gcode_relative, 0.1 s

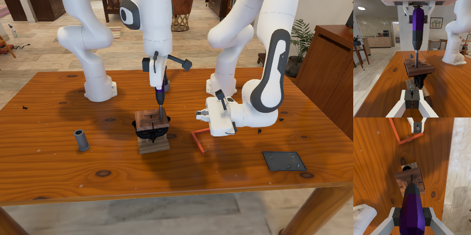R 477 -6 311, 1 0 -100, 99 -10 1, 32. L 507 139 181, -8 -100 0, -100 8 0, 2. Camera 1118 3 669, -78 6 -63, 7 100 1

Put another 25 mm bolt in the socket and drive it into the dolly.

T1 G91 G1 X0.0 Y0.0 Z2.0 A0.0 B0.0 C0.0 S23.4
T2 G91 G1 X0.0 Y0.0 Z0.0 A0.0 B0.0 C0.0 S0.0
